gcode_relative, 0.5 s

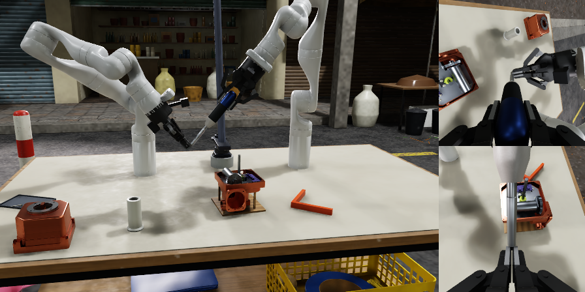R 400 -189 213, 0 61 -79, 100 1 1, 2. L 397 -49 343, 1 -64 -77, -24 -75 62, 32. Camera 1592 -265 513, -96 15 -25, 16 99 0

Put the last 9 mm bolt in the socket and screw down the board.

T1 G91 G1 X0.0 Y0.4 Z0.6 A0.0 B0.0 C0.0 S0.8
T2 G91 G1 X0.5 Y0.2 Z0.2 A0.2 B-2.6 C-3.4 S22.2
